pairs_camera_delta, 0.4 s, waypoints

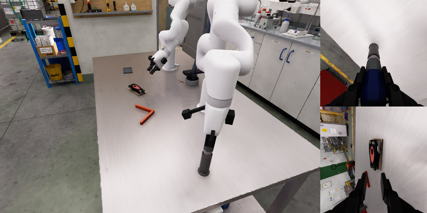R -62 -265 1321, -61 79 -12, 44 46 77, 30. L 178 109 649, 0 83 56, 29 -53 80, 34. Camera 645, 0 -83 -56

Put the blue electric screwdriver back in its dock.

R: position x=+1 y=+0 z=+0 rotation rx=+0.3 ry=+0.3 rz=+0.0 | L: position x=+1 y=+1 z=+1 rotation rx=+0.6 ry=-0.1 rz=-0.4 grip=+19
